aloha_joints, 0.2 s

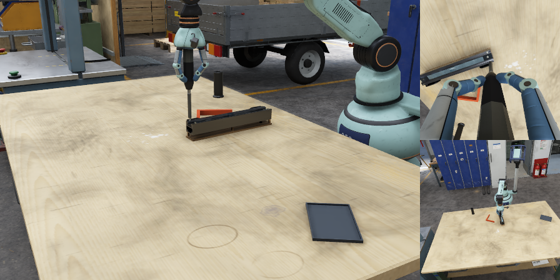R joints 13 36 52 3 80 32, 598 -137 196, 2 0 -100, 70 -71 1, 23, tips 0 -17 145, 21 9 146, -16 10 145. Torso joints 155. Base. Camera 1170 1116 489, -43 -84 -34, -89 46 -1
[0.231, 0.632, 0.915, 0.045, 1.396, 0.554, 0.16, 0.000, -0.017, 0.145, 0.021, 0.009, 0.146, -0.016, 0.010, 0.145, 0.155, 0.000, 0.000, 0.000]

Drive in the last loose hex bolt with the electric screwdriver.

[0.231, 0.633, 0.922, 0.045, 1.388, 0.554, 0.06, 0.000, 0.009, 0.130, -0.015, -0.011, 0.118, 0.016, -0.007, 0.120, 0.155, 0.000, 0.000, 0.000]
